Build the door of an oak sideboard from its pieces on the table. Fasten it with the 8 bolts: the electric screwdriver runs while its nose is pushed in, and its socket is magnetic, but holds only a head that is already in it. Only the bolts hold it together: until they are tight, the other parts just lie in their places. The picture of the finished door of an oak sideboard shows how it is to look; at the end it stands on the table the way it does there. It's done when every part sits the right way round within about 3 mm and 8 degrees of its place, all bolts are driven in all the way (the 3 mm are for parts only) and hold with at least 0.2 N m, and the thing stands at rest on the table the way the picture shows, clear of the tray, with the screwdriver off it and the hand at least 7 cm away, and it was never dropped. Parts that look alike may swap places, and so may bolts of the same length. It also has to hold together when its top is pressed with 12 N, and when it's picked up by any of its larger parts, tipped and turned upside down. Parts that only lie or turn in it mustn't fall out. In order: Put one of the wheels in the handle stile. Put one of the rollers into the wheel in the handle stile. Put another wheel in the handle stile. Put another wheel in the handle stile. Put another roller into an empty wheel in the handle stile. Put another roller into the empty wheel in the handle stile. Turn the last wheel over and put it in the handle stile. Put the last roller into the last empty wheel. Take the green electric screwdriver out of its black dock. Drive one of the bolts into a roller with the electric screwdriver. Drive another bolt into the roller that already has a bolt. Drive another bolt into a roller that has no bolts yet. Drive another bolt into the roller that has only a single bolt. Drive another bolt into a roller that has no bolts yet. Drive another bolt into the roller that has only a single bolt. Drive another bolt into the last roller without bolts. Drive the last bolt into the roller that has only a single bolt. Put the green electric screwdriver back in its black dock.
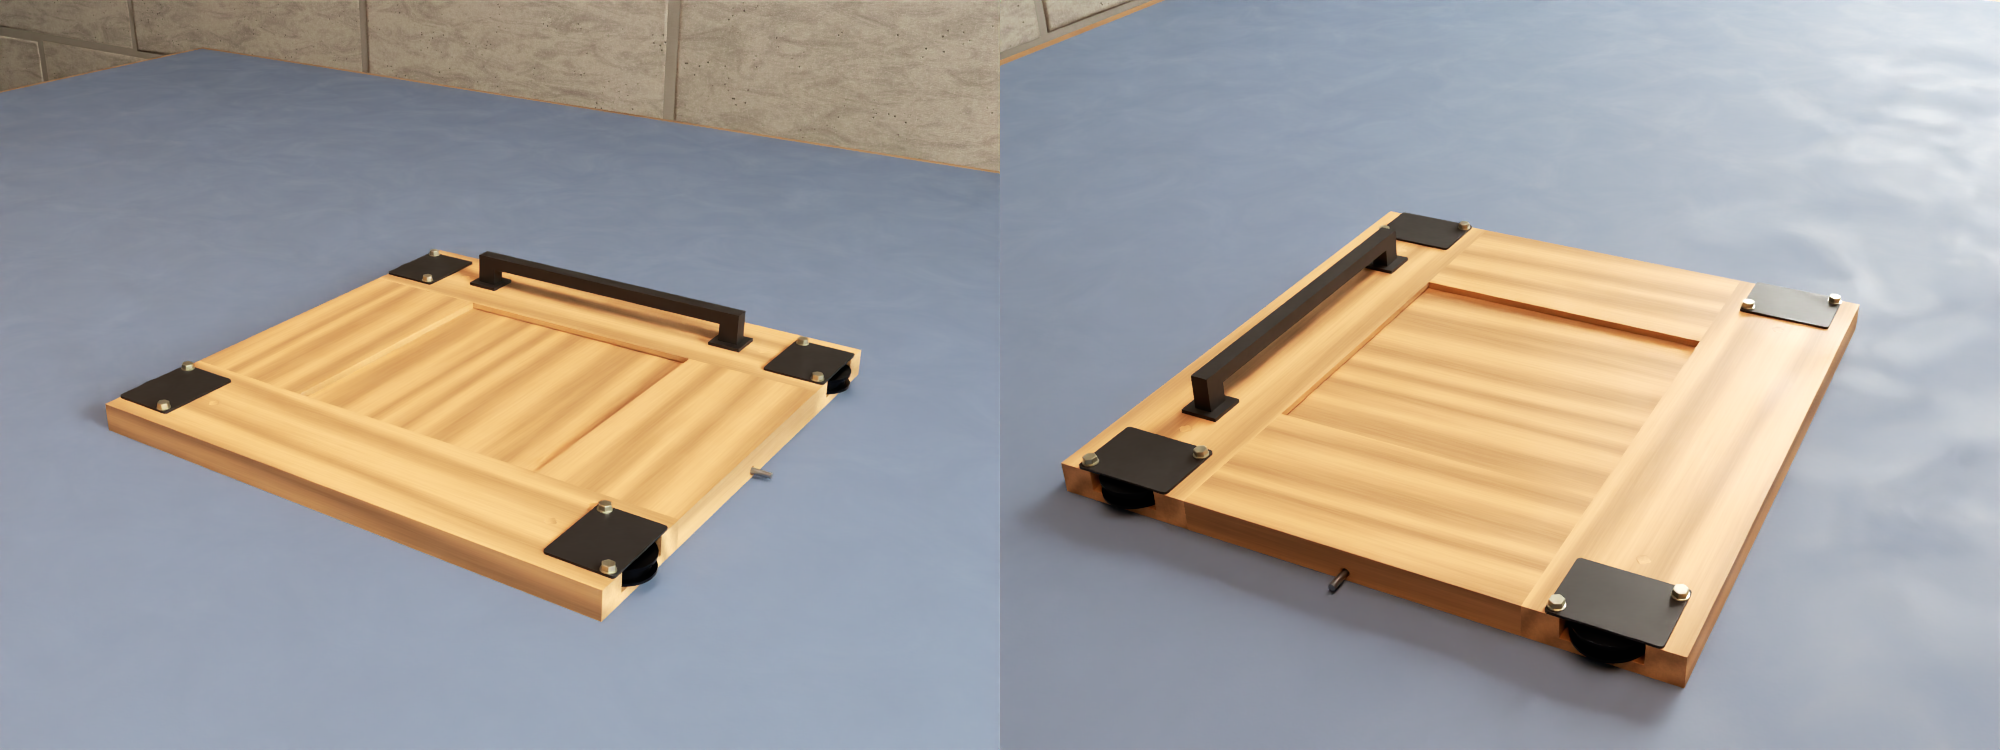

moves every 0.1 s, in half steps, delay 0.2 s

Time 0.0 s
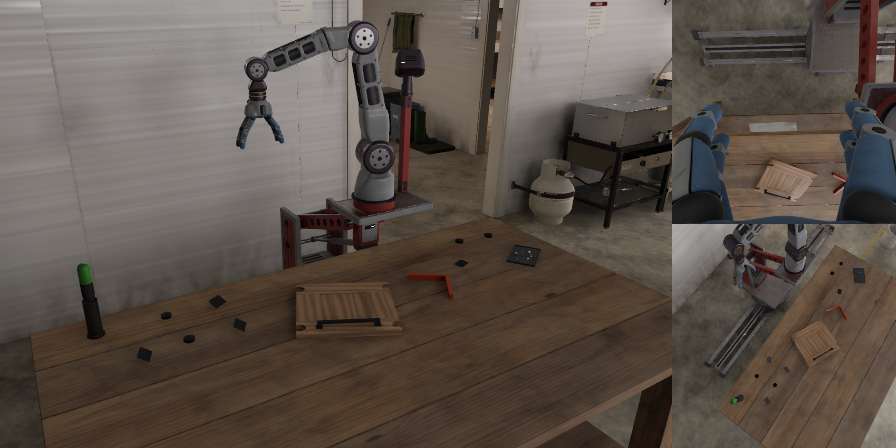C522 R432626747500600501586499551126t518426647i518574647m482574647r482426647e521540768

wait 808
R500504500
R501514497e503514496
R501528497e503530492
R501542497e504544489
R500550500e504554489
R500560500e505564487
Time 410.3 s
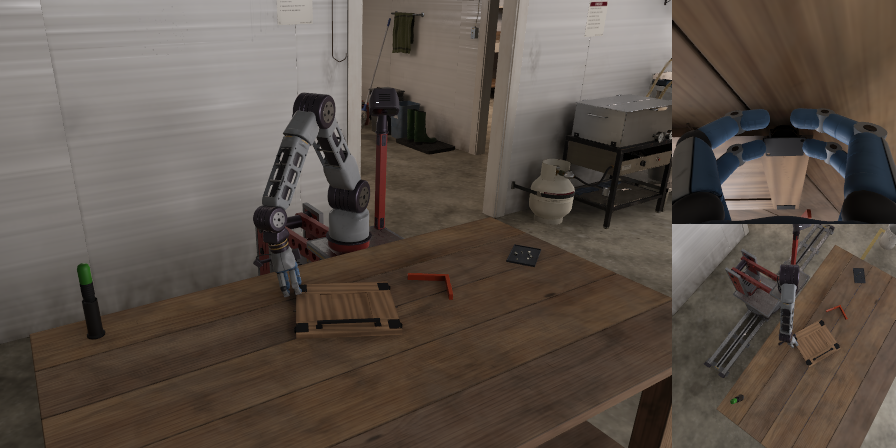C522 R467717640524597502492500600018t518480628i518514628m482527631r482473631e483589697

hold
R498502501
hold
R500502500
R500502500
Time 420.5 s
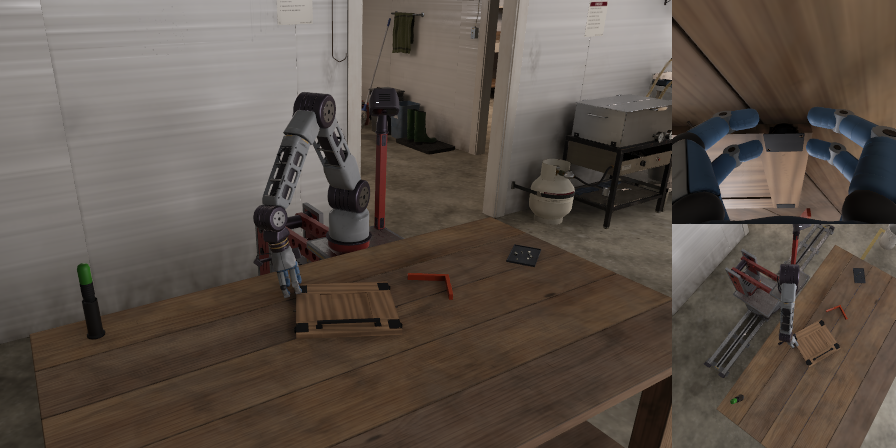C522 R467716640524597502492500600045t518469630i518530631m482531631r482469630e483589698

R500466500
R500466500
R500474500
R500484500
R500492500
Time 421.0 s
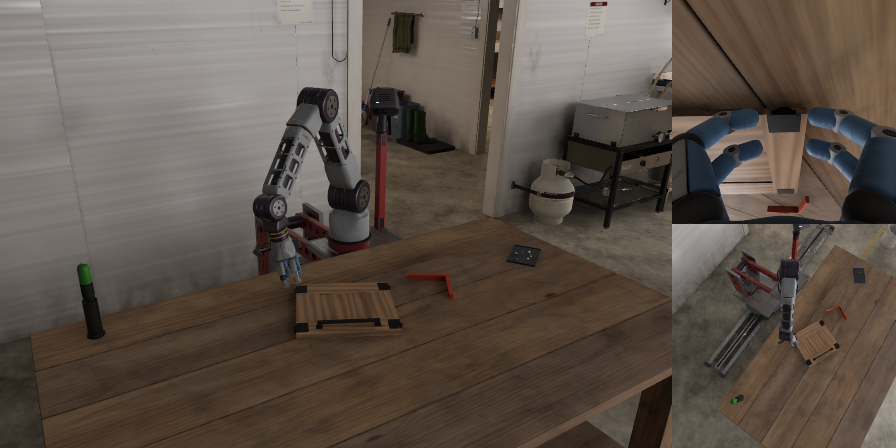C522 R467708640524597502492500600045t518469630i518530631m482531631r482469630e486586702

hold
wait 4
Rt500495506i500505506m500505506r500495506
Rt500483514i500519514m500518514r500482514
Rt500467516i500533515m500533515r500467516
Rt500466510i500535509m500535509r500465509
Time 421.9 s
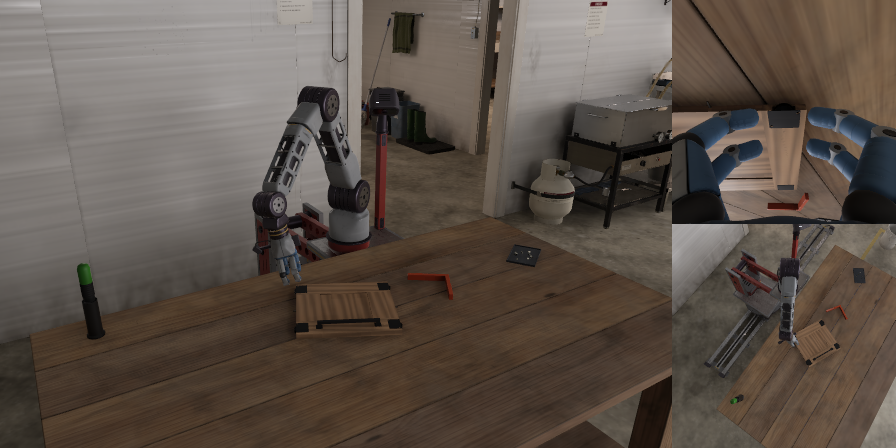C522 R467706640524597502492500600048t518468632i518532632m482532632r482468632e486585703

Rt500476502
Ri500511499m500510499r500489499
Rt500496499m500503500
Ri500501500r500499500
hold
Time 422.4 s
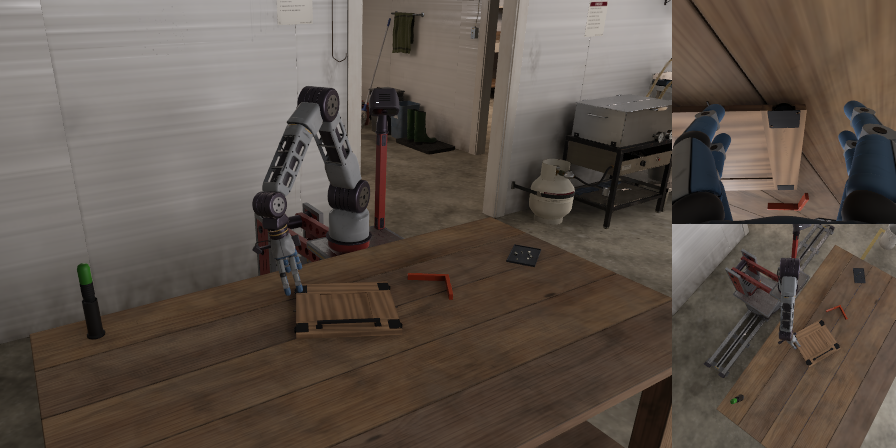C522 R467706640524597502492500600126t518427647i518573647m482573647r482426646e486585703

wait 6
R497498495499498498500t500503500i500497500m500497500r500503500
R495492480492492493500t500506500i500494500m500493500r500507500
R492486464481488489500t500509500i500491500m500491500r500509500
R487480449473484486500t500510500i500490500m500490500r500510500
R477474433466478485500t500509500i500490500m500490500r500510500
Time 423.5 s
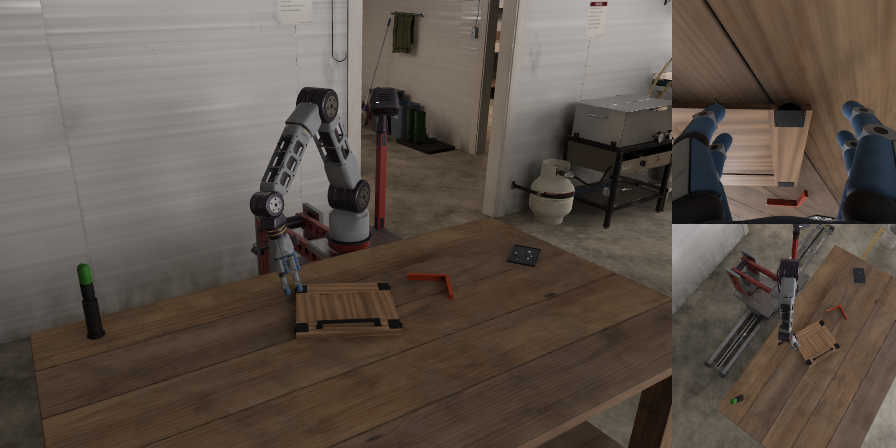C522 R467705638526597500489502599125t518429647i518570647m482570647r482430647e485586703

R466472423458476487500t500507500i500490500m500490500r500511500
R458474421451476490500t500505500i500490500m500490500r500511500
R447476421448478494500t500505500i500489500m500490500r500511500
R440478425448480498500t500506500i500489500m500490500r500511500
R433478430449484504500t500507500i500489500m500490500r500511500
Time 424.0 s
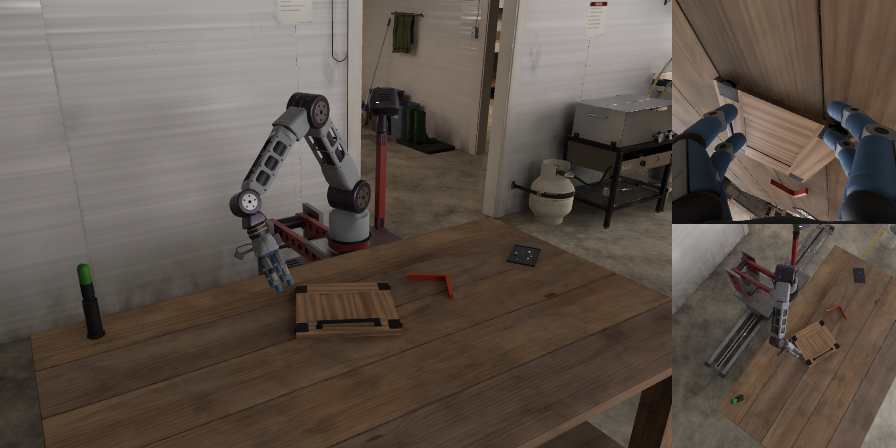C522 R458698617540587472471541586093t518444647i518553647m482553647r482448647e478589700

R427480435449486509500t500508500i500489500m500490500r500511500
R423480441449490513500t500509500i500489500m500489500r500512500
R421482447450492517500t500509500i500490500m500489500r500505500
R418484453452494521500t500508500i500495500m500495500r500505500
R416488458454498524500t500508500i500496500m500495500r500504500
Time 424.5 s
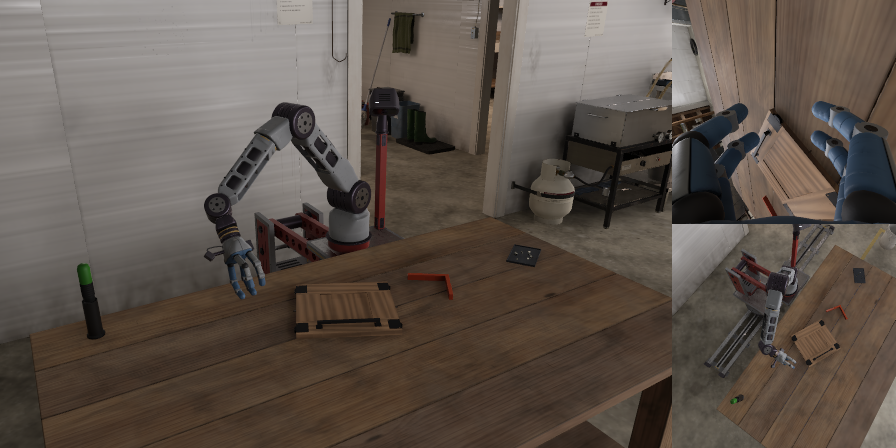C522 R439692599541570441455571554064t518456647i518536647m482538647r482464647e466597697

R411486463457500527500t500505500
R408486466460502528500t500505500
R406486470461504530500t500502499i500497499m500497499r500502499
R406488476465506532500t500506499i500491498m500491498r500508498
R405488486467508533500t500503500i500500499m500500499r500499500
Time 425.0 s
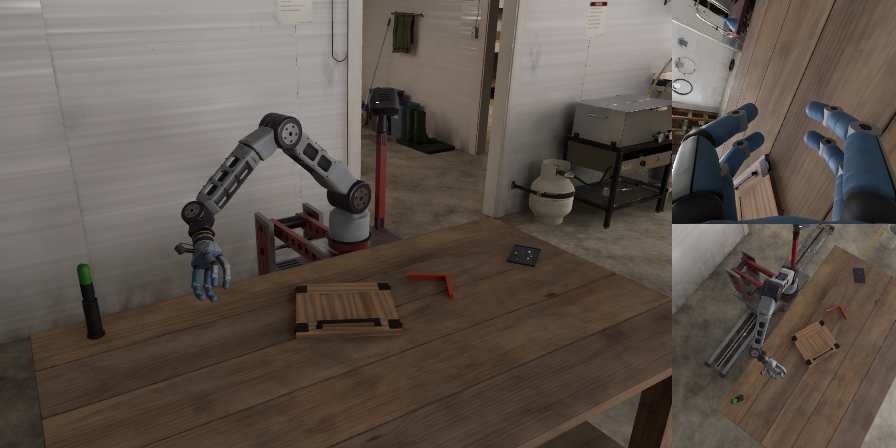C522 R415687588528551418436573524049t518466647i518531647m482531647r482469647e456605695

R404488493468510535500i500503500r500498500
R401492496471512536500r500496501
R401494501473514537500i500502501
R401492510476516538500
R401490516480516536500
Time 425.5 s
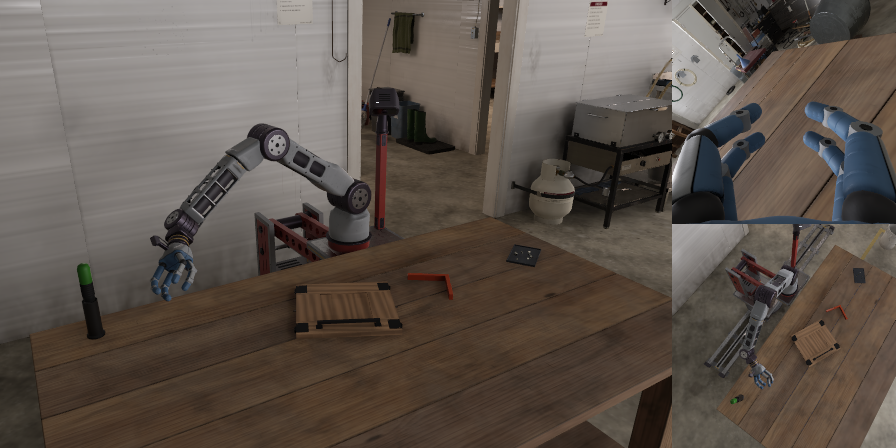C522 R388684584508531405416554511045t518469647i518531646m482530646r482469646e446614695

R402492522482518537500
R404492526484520536500
R406492530486520536500
R412494529488520535500
R420494527490520531500
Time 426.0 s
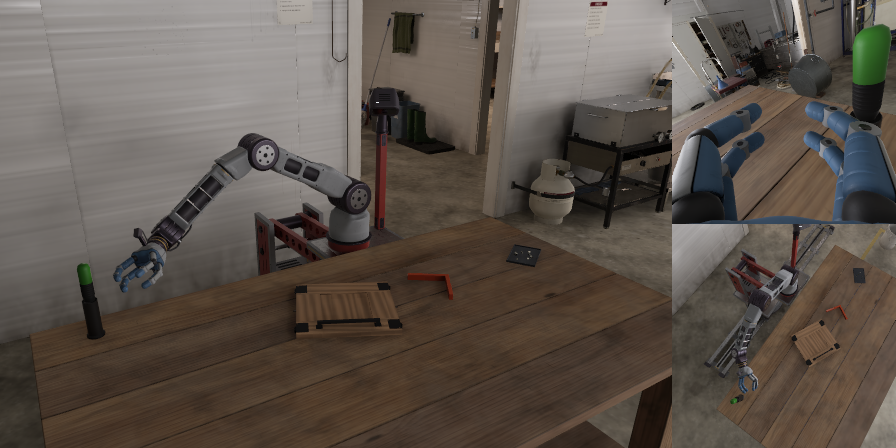C522 R361681590485513402405524518046t518469647i518531647m482531646r482469647e437622697

R433496521493518528500
R442496512495516522500
R454500502496512515500
R472500489
R488502484499504503500
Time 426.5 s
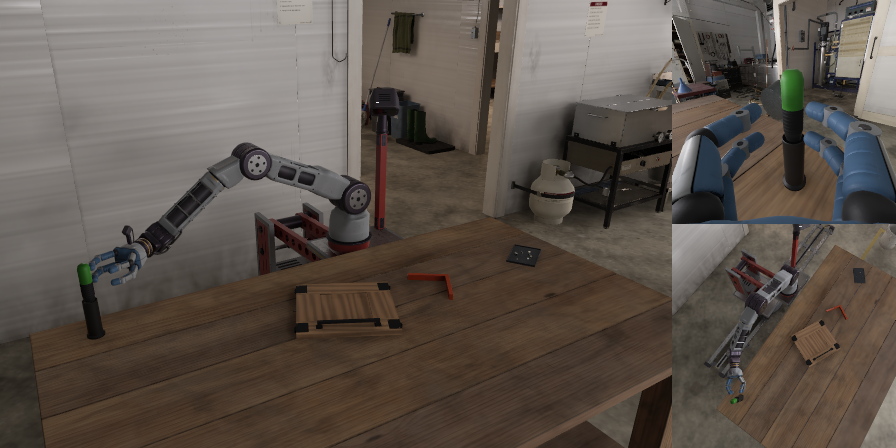C522 R341679596468501405405501532046t518469647i518531647m482531646r482469647e430630699

hold
hold
hold
hold
hold
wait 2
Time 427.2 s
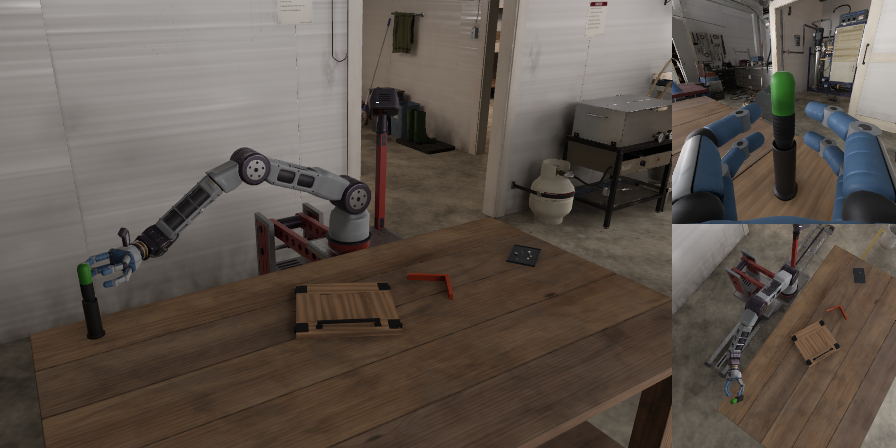C522 R339679594466499406406499534046t518469647i518531647m482531646r482469647e429634697

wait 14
R499500498
R497500488
R493500477
R492500473
R491500477
R492502479
R493500481
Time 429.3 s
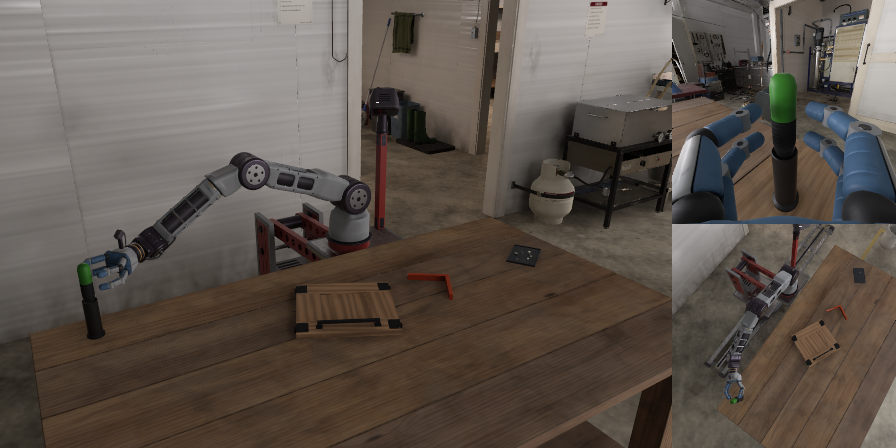C522 R337679590466500406406499534046t518469647i518531647m482531646r482469647e429637696

R497502484
R497502488
R497500493
hold
R500500500502498499500
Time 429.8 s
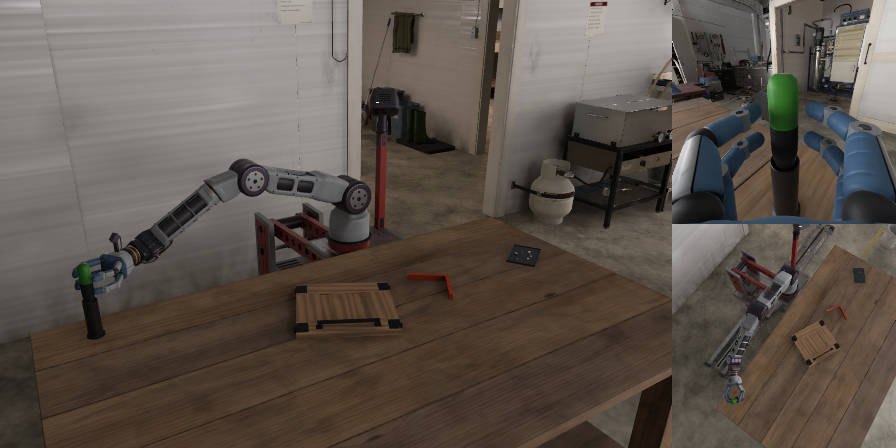C522 R336680585466500406406499534046t518469647i518531647m482531646r482469647e428642693

hold
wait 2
Rt500501500i500499500
Rt500504500i500496500m500497501r500504500
Rt500508500i500492500m500494501r500507500
Rt500510500i500490500m500490500r500510500
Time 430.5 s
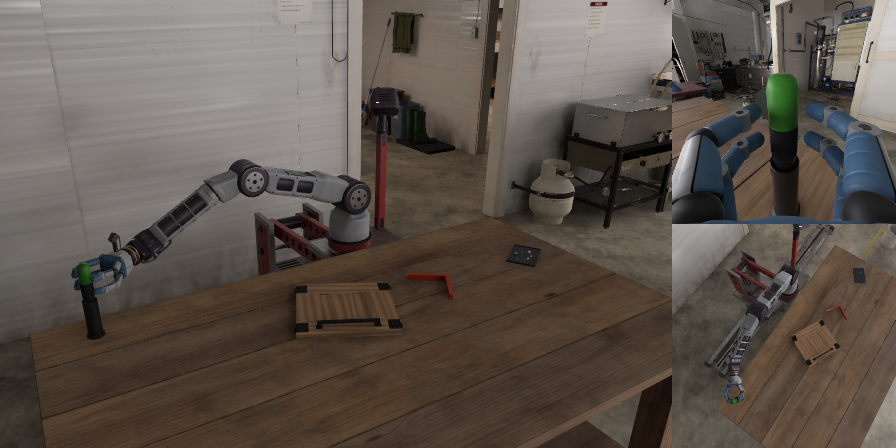C522 R335680585467500406406500533045t518470647i518531647m482531646r482469647e428643693

Rt500511500i500489500m500489500r500511500
Rt500506500i500494500m500489500r500511500
Rt500508497i500488496m500490497r500509497
Rt500520491i500470486m500473487r500526488
Rt500530483i500457474m500459475r500540476
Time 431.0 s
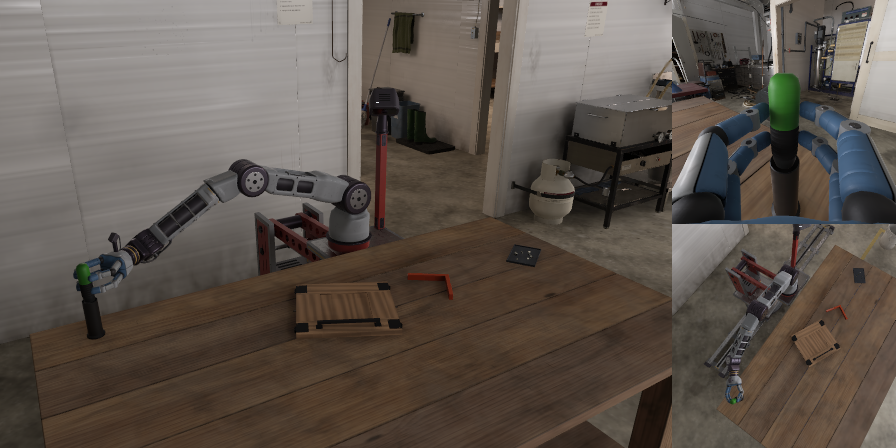C522 R335680585467500406406500533028t518479648i518523648m482522648r482478648e428643693

Rt500532482i500456473m500458474r500542474
Rm500459475
Rr500541475
Rt500531484r500541476
hold
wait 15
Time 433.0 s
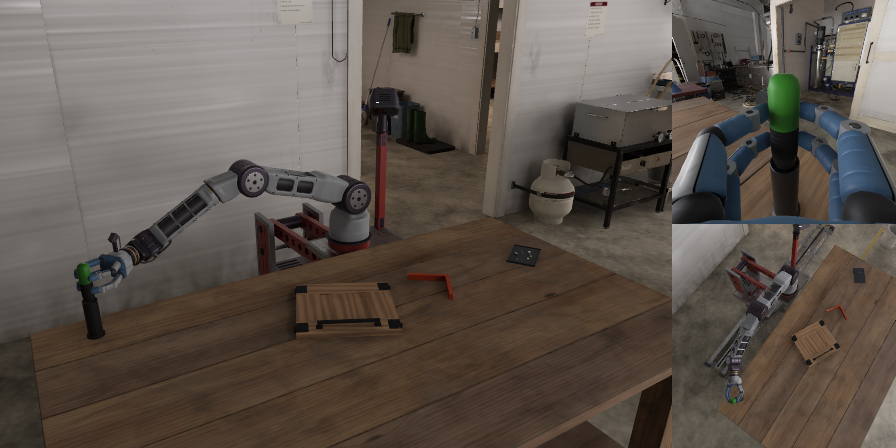C522 R335680585467500406406500533024t518480646i518521646m482520646r482480646e428643693

hold
hold
hold
Rt500530484
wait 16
Rr500541475
hold
hold
hold
hold
hold
R501494502
R500482500
R500462500
R500444500
R500430500
R500420500
R503408501
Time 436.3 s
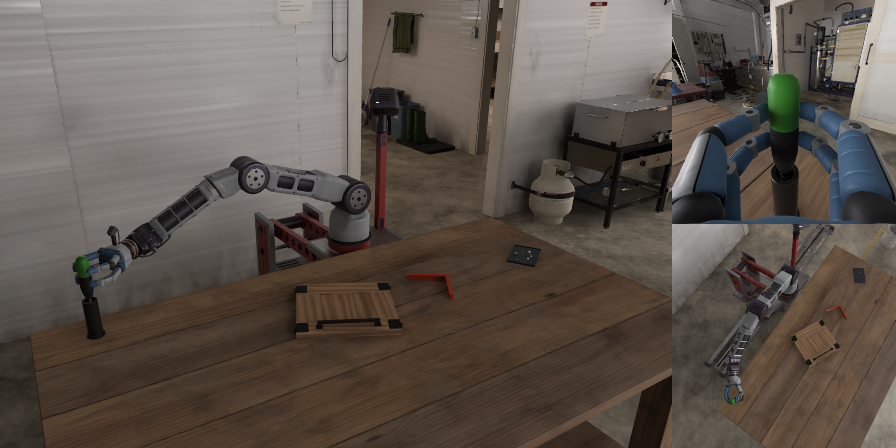C522 R335673585467500406406500533024t518480646i518521646m482520646r482480646e429639694

R501398502
R509400505502498499500
R530418512505494497500
R557444517512488497500
R580466524520484495500
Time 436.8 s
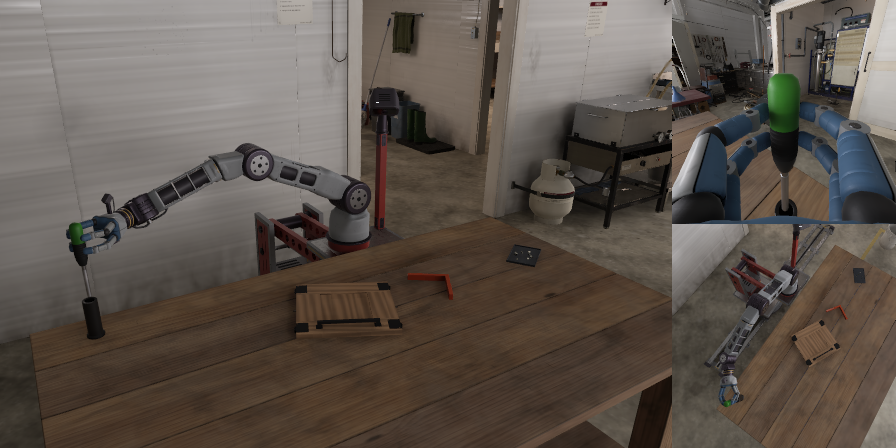C522 R336649585467501406406500533024t518480646i518521646m482520646r482480646e433629697

R595484528523480493500
R601492530524478495500
R601502530527476496500
R601504531527476496500
R600506532528478498500
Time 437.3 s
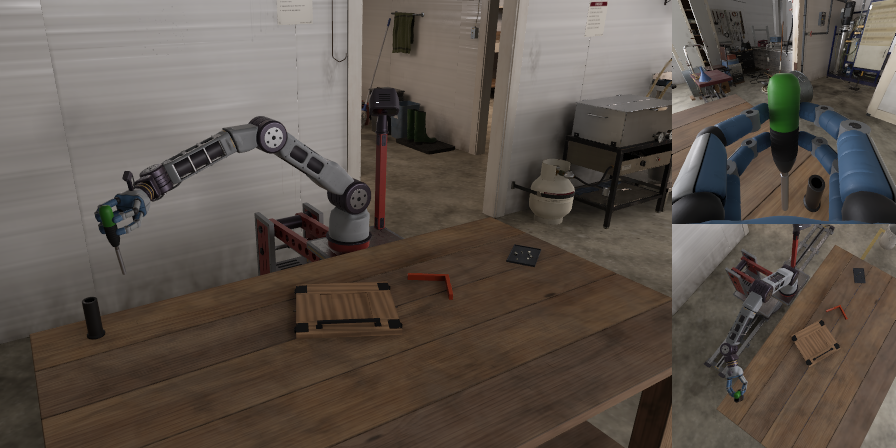C522 R358641591482518403402500519024t518480646i518521646m482520646r482480646e445608704

R599506530526478499500
R599506530526476499500
R601504530527476500500m500458475
R602504529528476502500
R602506529528476502500
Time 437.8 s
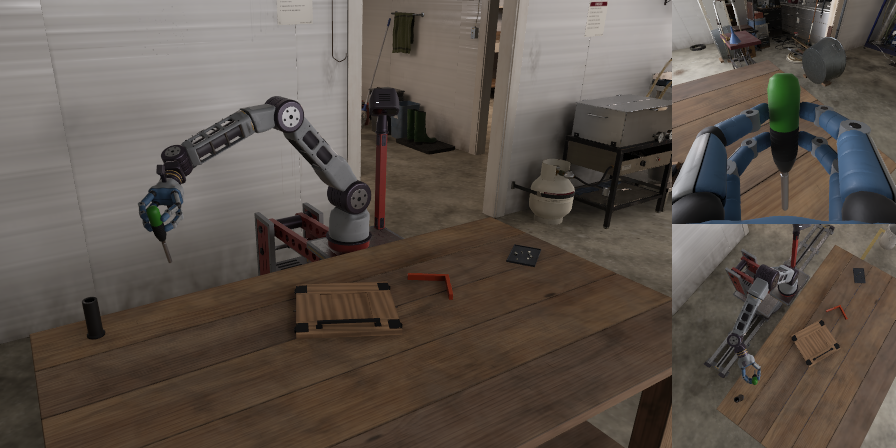C522 R385643600501541409400500498024t518480646i518521646m482520646r482480646e458594711

R602506529526476503500
R602504529527478505500
R603504526527478505500
R602506527526476508500
R601506525526476508500
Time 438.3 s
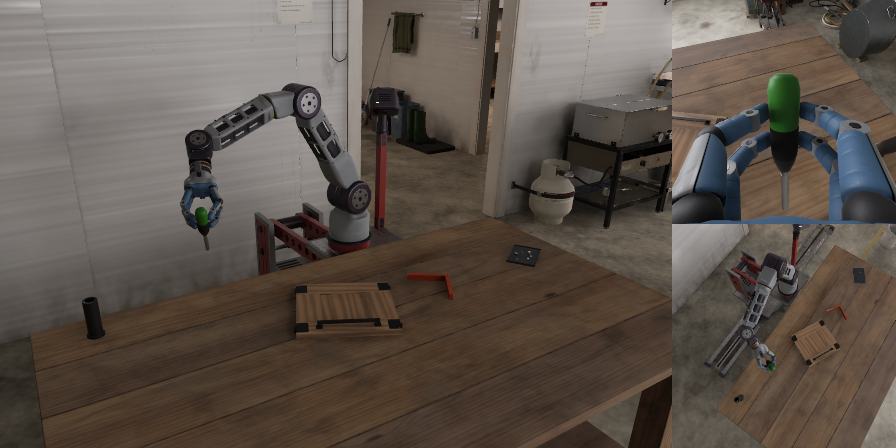C522 R413644608517562423402499478024t518480646i518521646m482520646r482480646e472584716

R601504525524478508500
R602506527524478508500
R603506530525476510500
R605506530523476511500
R608506526524478513500
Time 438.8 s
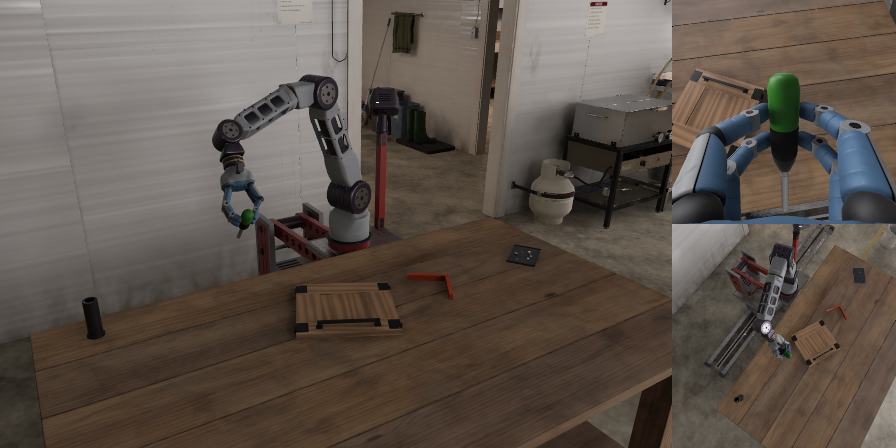C522 R441647615525579444409500459024t518480646i518521646m482520646r482480646e486578721

R608508526524478513500
R606506527522478514500
R604506528520478515500
R604508528520478515500
R605508530519478516500
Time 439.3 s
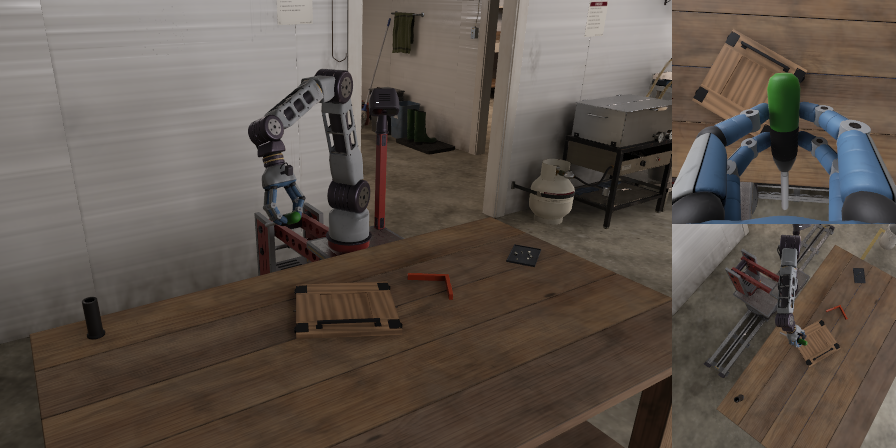C522 R469649623524591467419500441024t518480646i518521646m482520646r482480646e498574726

R607508529519478517500
R607506529519478517500
R602508529518478518500
R601510531516478519500
R604512528516478519500t500530485
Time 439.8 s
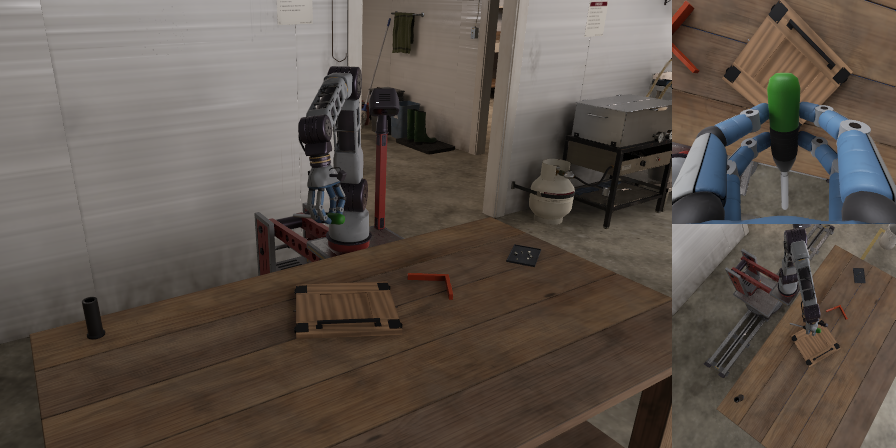C522 R498652631513598488433500426024t518480646i518521646m482520646r482480646e507573730

R608512526516478519500
R609510528514480520500
R608510531512480521500m500458474
R606514531512478521500
R603518530512478521500
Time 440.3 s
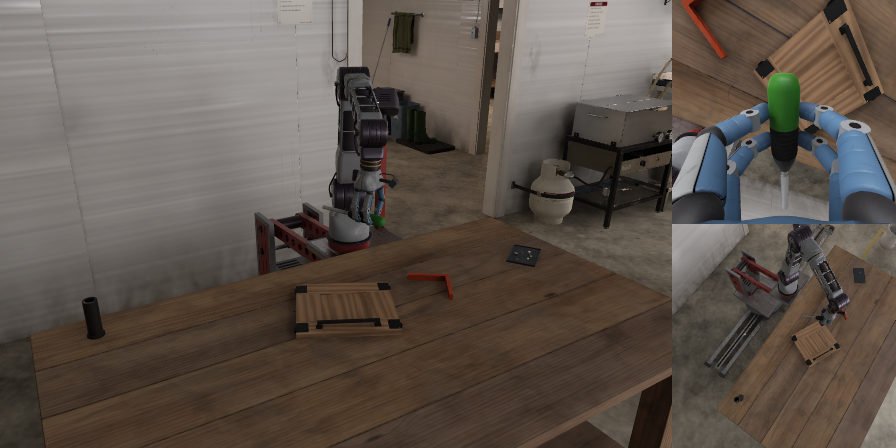C522 R523655638497600502448500415024t518480646i518521646m482520646r482480646e514573729

R601516531510480522500
R602514529509480523500
R601514530509480523500
R596512529508480521500
R582508527507484519500
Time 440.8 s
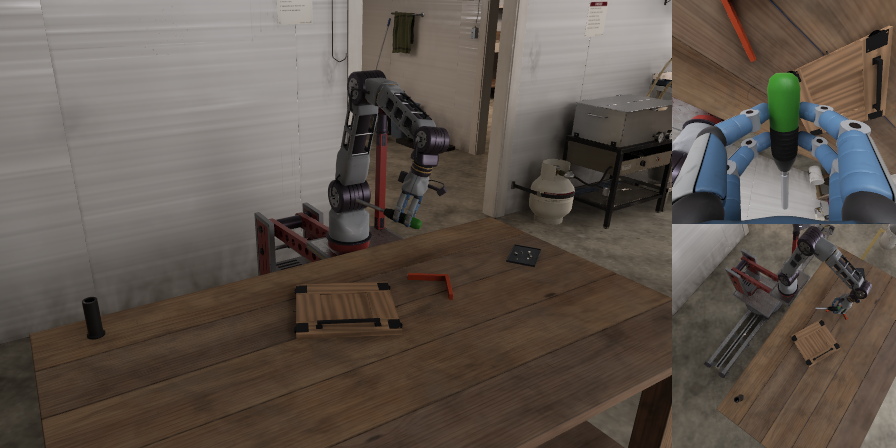C522 R554659647472596509468500405024t518480646i518521646m482520646r482480646e527576722

R567508524505486515500
R554508516503490512500
R538504511502492508500
R518502505
hold
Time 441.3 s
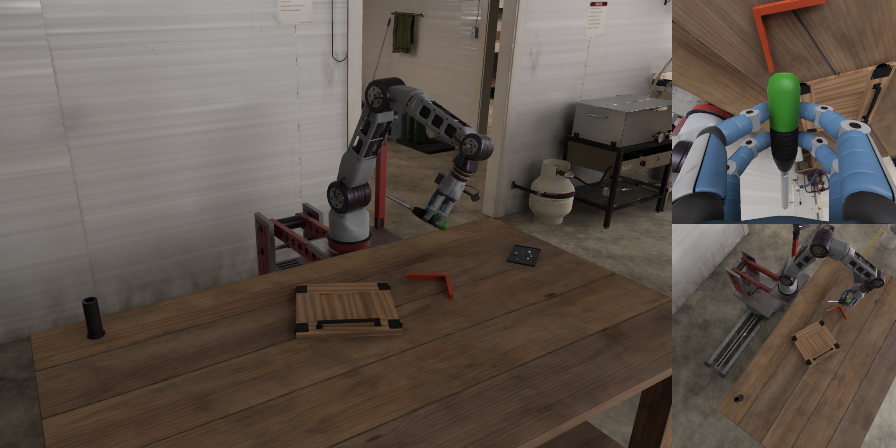C522 R574661653455589509482501402024t518480646i518521646m482520646r482480646e541581716

hold
hold
hold
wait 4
R502498499501500502500
hold
